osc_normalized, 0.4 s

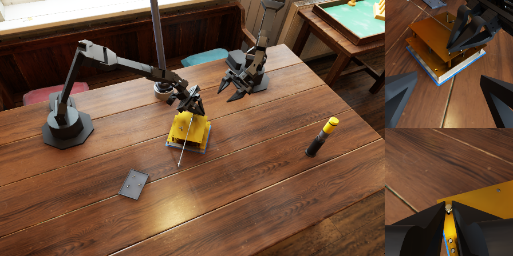R 252 79 85, 56 48 -68, 65 -76 0, 6. L 237 189 139, 17 -81 -56, -98 -20 -1, 60. Camera 937 -359 1001, -54 31 -78, 42 91 7

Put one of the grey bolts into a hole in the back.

[0.001, -0.002, -0.013, -0.001, 0.003, -0.003, 1.00, 0.000, 0.000, 0.000, 0.000, 0.000, 0.000, -0.81]
